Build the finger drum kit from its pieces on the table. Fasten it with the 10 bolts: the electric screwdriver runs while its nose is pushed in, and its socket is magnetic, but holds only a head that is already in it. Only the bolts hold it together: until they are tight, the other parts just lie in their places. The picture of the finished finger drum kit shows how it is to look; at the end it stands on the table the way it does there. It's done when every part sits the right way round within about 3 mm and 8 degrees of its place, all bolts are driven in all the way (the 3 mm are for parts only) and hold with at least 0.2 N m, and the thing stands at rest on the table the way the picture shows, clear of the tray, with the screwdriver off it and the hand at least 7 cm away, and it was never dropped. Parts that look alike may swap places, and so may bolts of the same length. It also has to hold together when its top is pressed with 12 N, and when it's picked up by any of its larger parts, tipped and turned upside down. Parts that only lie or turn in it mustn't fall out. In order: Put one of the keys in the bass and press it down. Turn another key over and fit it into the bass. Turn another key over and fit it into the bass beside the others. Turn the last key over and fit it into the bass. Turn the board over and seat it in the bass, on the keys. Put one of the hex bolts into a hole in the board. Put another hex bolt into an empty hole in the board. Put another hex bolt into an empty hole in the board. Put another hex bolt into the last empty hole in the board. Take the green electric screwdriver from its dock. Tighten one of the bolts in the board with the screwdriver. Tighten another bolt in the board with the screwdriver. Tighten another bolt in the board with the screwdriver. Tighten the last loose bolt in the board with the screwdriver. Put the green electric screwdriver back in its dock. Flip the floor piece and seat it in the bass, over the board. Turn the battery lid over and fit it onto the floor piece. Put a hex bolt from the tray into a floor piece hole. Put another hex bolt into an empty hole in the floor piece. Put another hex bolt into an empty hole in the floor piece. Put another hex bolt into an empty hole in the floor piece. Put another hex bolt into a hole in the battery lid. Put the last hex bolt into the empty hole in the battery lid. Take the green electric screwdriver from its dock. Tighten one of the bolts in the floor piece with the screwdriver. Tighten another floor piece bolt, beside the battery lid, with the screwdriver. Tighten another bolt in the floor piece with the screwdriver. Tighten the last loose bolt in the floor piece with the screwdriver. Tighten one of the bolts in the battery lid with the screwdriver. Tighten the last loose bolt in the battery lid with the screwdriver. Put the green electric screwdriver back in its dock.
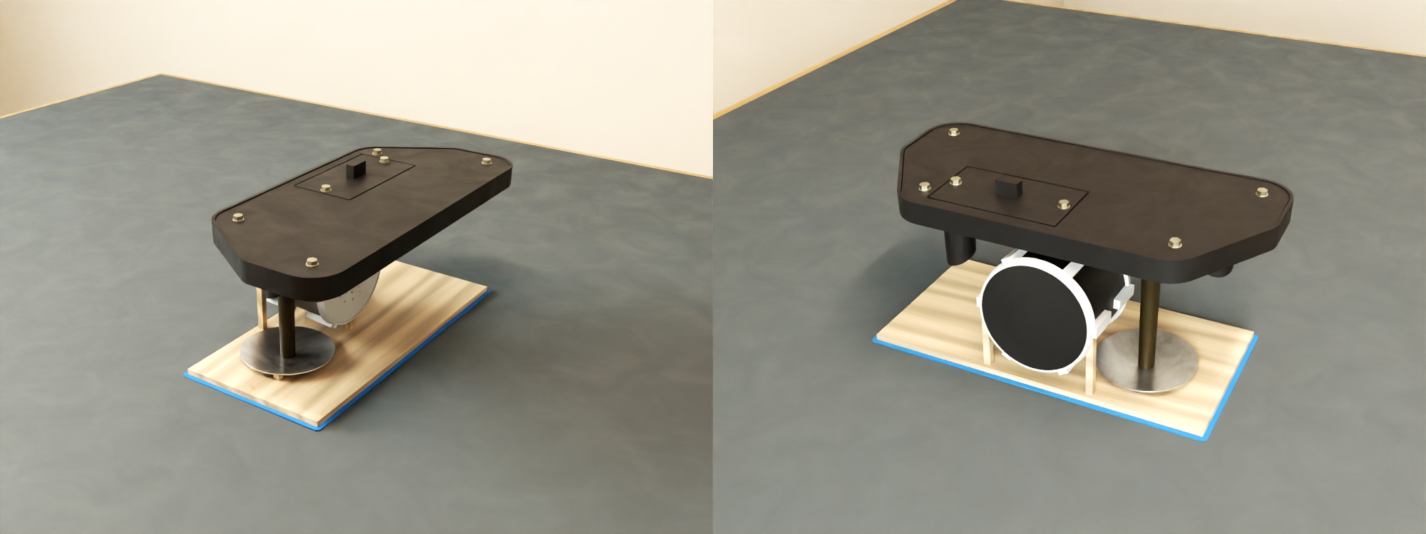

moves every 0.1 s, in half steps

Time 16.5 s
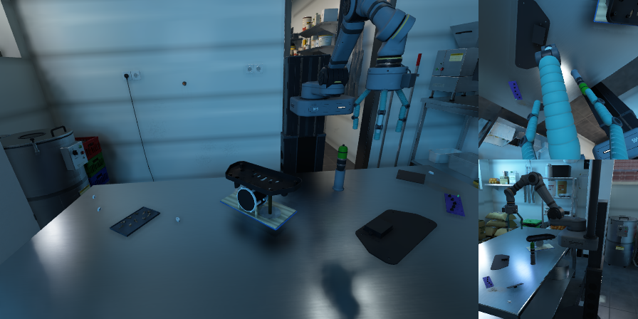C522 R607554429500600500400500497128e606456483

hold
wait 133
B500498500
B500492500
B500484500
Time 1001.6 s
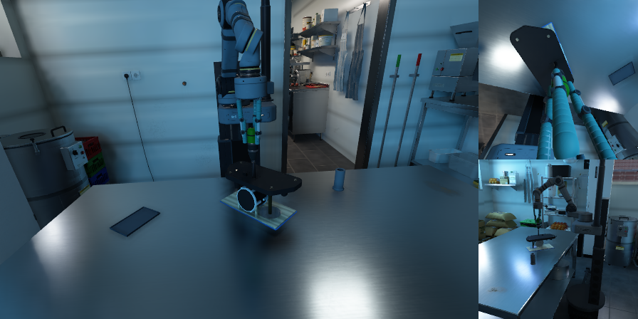C522 R508556439501600501456501410036e495455489

R502508502
R501506504
R499506506
R495508505
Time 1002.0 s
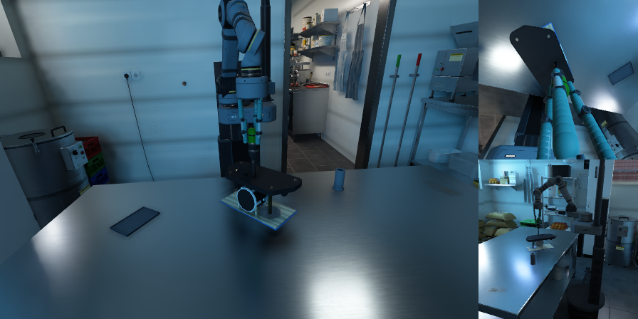C522 R508556439500600499457499410036e496455490

hold
R494508501
hold
R496508501
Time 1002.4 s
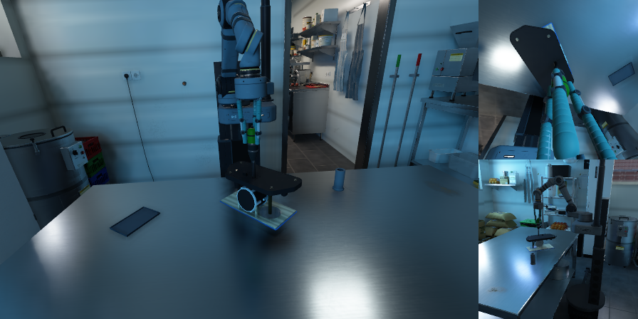C522 R508557439501600499457500410036e495455490

R498508500
hold
R498506500
hold
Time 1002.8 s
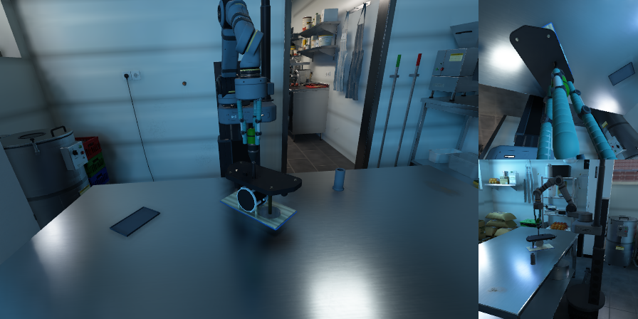C522 R508557439500600500457500410036e495455490

hold
hold
R498506500
R500508500
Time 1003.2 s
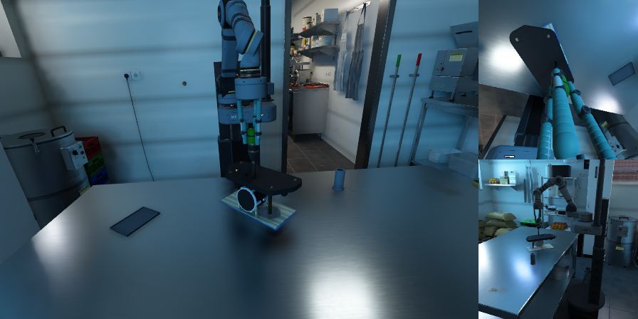C522 R508557439500600500457500410036e495455490

hold
hold
hold
R498508500
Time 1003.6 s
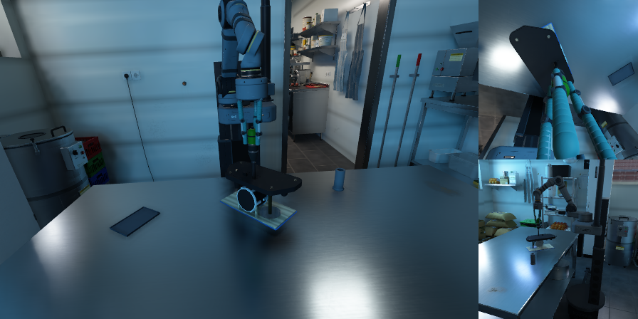C522 R508557439500600500457500410036e495455489

hold
hold
hold
R498508500
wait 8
R498502500
R498494500
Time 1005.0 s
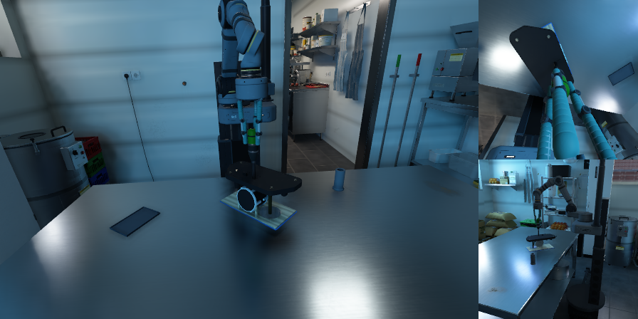C522 R508557439500600500457500410036e495455489

R498494502
hold
R498506502
R498514502
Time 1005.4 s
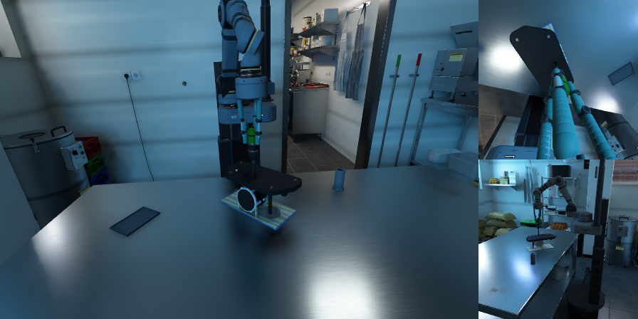C522 R508557439500600499457500410036e495455490

R498516500
hold
hold
hold
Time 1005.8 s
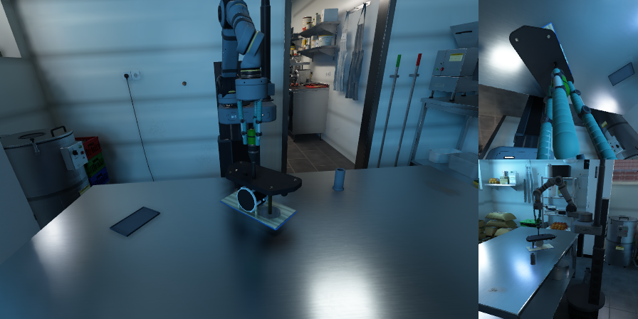C522 R508557439500600500457500410036e495455489

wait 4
R498506500
R498492500
R496476503
R486470513
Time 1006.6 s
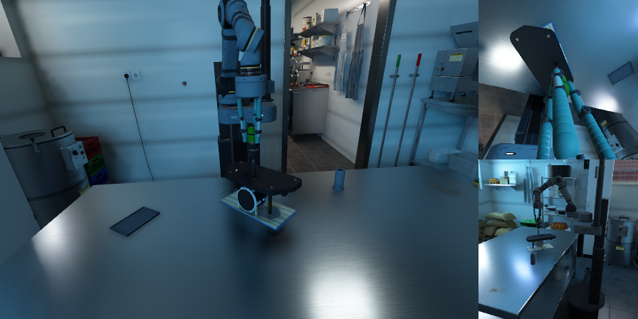C522 R507554439500600501456500410036e495454490

R472468526
R457476543
R447484551
R446490549
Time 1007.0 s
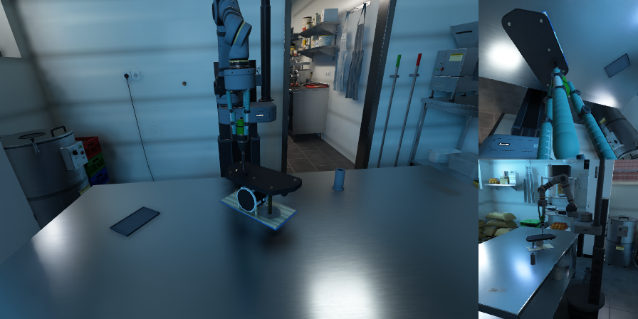C522 R497550449500600500456500410036e489451500

R455496541
R471506528
R485514517
R495512507
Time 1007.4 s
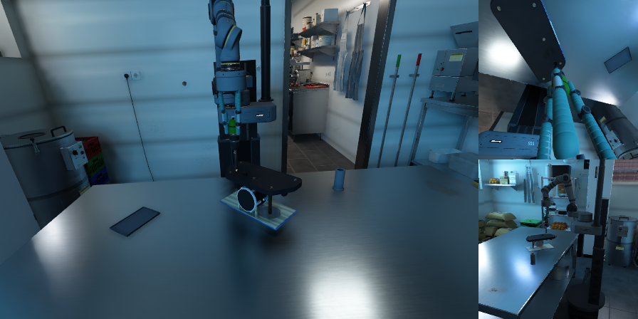C522 R492552454500600500456500410036e485449505

hold
R500498500
hold
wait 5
R500500500
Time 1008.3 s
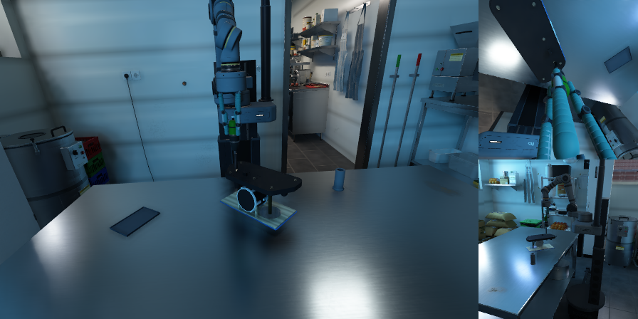C522 R492552454499600500456500410036e485449505

R500502500
R498506500
R500506500
R500506500
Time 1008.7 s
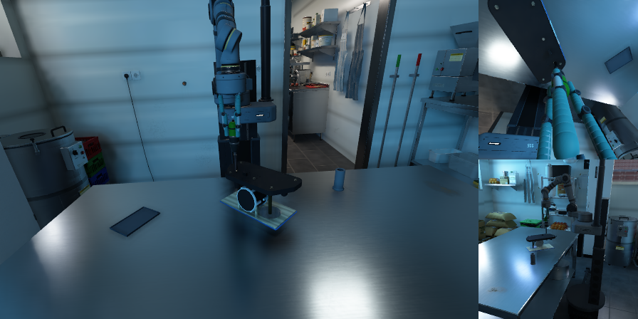C522 R492554454499600501456500410036e485450504

R500506500
R500508502
R500498500
R500496500
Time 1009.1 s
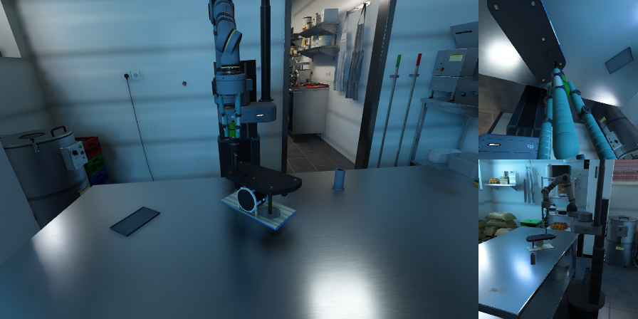C522 R492554454499600500456500410036e485450504

hold
hold
hold
hold
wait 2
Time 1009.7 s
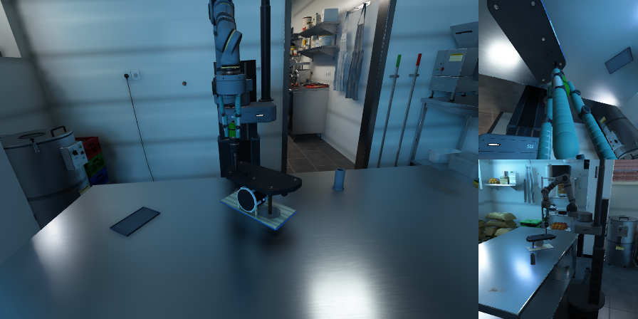C522 R492554454499600501456500410036e485450504

R500502502
R502506502
R502508502
R502508500
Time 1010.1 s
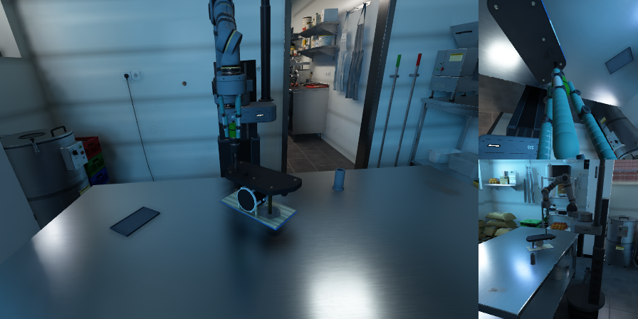C522 R492555454499600500456500410036e485450504

R502506502
R500506502
R498506502
R496504503
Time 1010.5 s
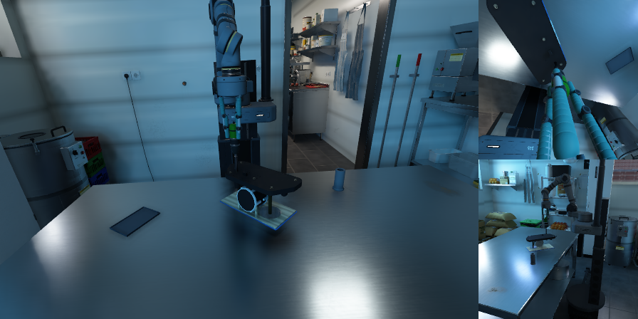C522 R492555454499600500456500410036e486450504

R496504501
R498506498
R499506496502500502500
R501506496
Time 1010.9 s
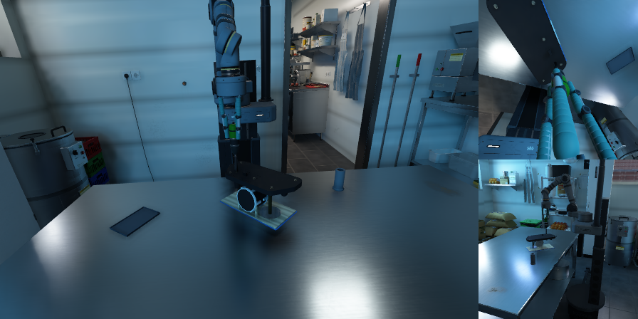C522 R492555454500600501456501410036e485450503

R502506498
R502506500
R502506502
R501506504
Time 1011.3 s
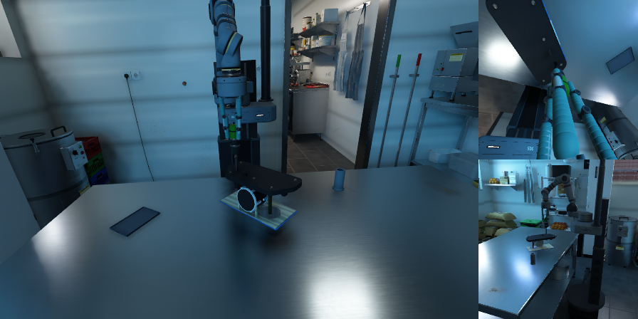C522 R492556454499600501456500410036e486450503

R498506502
hold
R498506500
hold
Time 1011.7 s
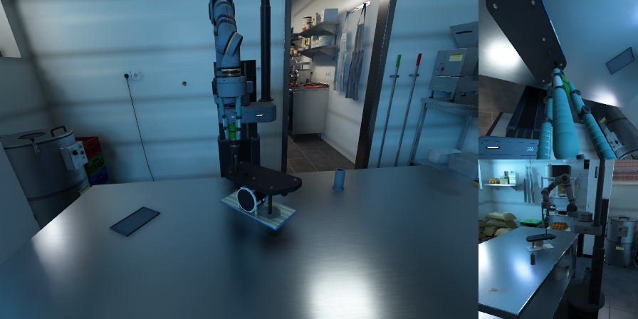C522 R492556454499600500457500410036e486450503

hold
hold
R498506500
hold
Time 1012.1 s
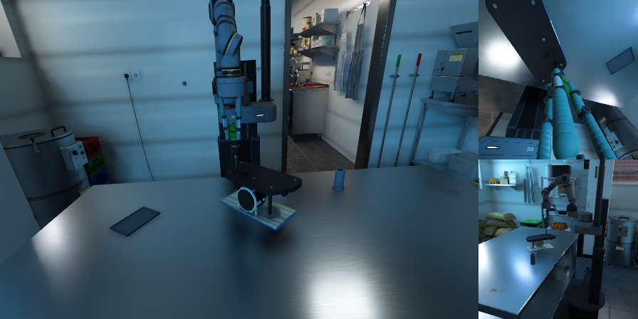C522 R492556454499600500456500410036e486450503

hold
hold
R500506500
hold
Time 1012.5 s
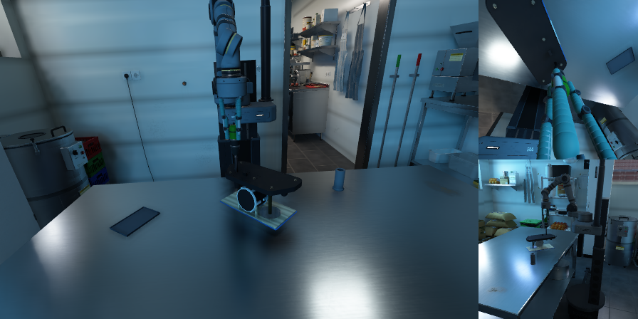C522 R492556454499600500456500410036e486450503

hold
R498506500
R498508500
hold
